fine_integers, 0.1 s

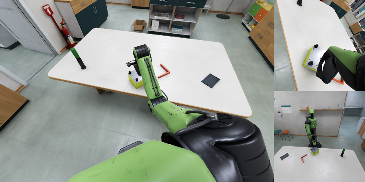R 562 -230 910, -29 -14 -95, 96 -3 -29, 0, tips 18 40 106, 19 53 108, 7 43 69, -10 41 62. Base. Head -22 56. Camera 116 -27 1435, 52 -21 -83, -38 -93 0
56196,-22984,90999,-21290,-21124,4688,0,1770,4034,10595,1894,5333,10751,679,4334,6902,-999,4137,6171,0,0,0,-3855,9772

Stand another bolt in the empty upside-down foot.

56283,-22953,90683,-21101,-21781,4735,0,1801,4146,10609,1921,5173,10602,675,4342,6923,-998,4135,6180,1,0,-2,-3847,9745
